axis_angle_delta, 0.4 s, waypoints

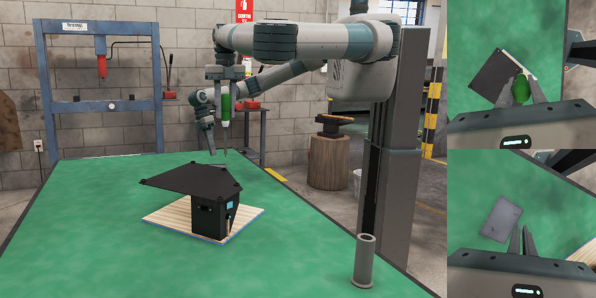R 592 -216 86, -26 18 -95, -37 89 27, 7. L 546 152 316, 0 -1 -100, -96 -30 0, 36. Base. Camera 579 1355 486, -2 -97 -24, -100 2 0

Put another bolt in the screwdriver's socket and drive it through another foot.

right position: 3.9 -3.1 -2.0; rotation: -0.25 -0.61 0.75 19.0; gripper: 0.8
left position: 0.9 2.4 -2.0; rotation: -0.01 -0.02 -1.00 2.0; gripper: 2.6
base: 0.0 0.1 0.0
